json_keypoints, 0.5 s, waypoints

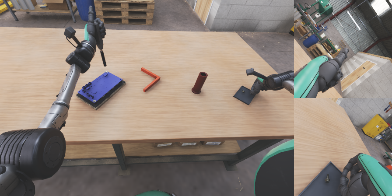R 433 -727 10, 6 -8 -100, 62 -78 10, 0, tips 18 40 105, 19 55 107, 6 45 63, -10 43 56, -22 42 51. L 769 -72 275, 34 -93 16, -92 -36 -16, 0, tips 67 -95 80, 22 -41 77, 5 -36 72, -11 -35 70, -29 -44 74. Base. Head -18 42. Camera 140 -27 518, 61 -23 -76, -31 -95 4
{"right": {"points": [425.8, -717.7, 129.8, 426.8, -719.4, 9.4, 439.2, -734.9, 11.4], "thumb": [17.7, 40.2, 105.3], "index": [18.9, 54.6, 106.9], "middle": [6.1, 45.1, 62.6], "ring": [-9.7, 42.8, 55.6], "little": [-21.7, 41.7, 50.8]}, "left": {"points": [727.9, 38.9, 256.1, 759.6, -75.9, 273.6, 777.9, -68.6, 276.9], "thumb": [66.8, -94.7, 79.6], "index": [21.9, -41.1, 76.6], "middle": [4.9, -35.8, 71.7], "ring": [-11.1, -34.5, 70.0], "little": [-28.7, -44.4, 74.5]}, "base": [0.0, 0.0, 0.000], "head": [-0.316, 0.732]}

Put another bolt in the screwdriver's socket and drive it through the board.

{"right": {"points": [425.3, -717.8, 137.0, 426.2, -719.4, 16.6, 438.6, -735.0, 18.6], "thumb": [19.2, 51.8, 97.9], "index": [21.2, 43.0, 99.6], "middle": [6.1, 44.5, 63.2], "ring": [-9.9, 42.5, 55.6], "little": [-21.4, 41.7, 50.8]}, "left": {"points": [728.4, 39.6, 256.0, 759.7, -75.4, 273.3, 778.3, -68.0, 276.7], "thumb": [64.8, -95.2, 79.9], "index": [22.1, -40.9, 73.5], "middle": [4.6, -37.4, 67.5], "ring": [-11.2, -36.0, 65.8], "little": [-28.8, -44.3, 73.4]}, "base": [0.4, 0.2, 0.000], "head": [-0.319, 0.732]}
